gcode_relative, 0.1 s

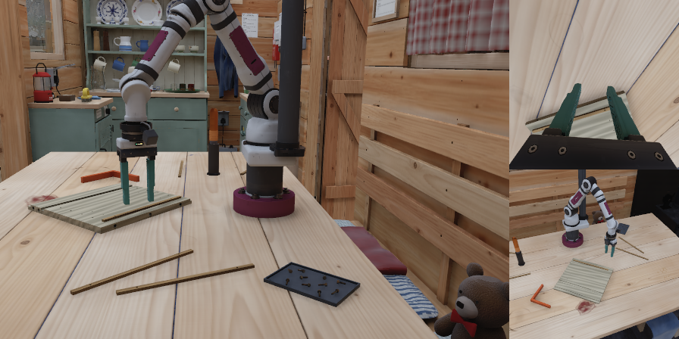R 317 173 847, 0 -1 -100, 93 37 0, 44. Camera 188 1221 1149, -13 -97 -22, -99 12 2

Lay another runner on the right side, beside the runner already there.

G91 G1 X-3.3 Y10.6 Z2.5 A0.0 B0.1 C6.4 S44.2
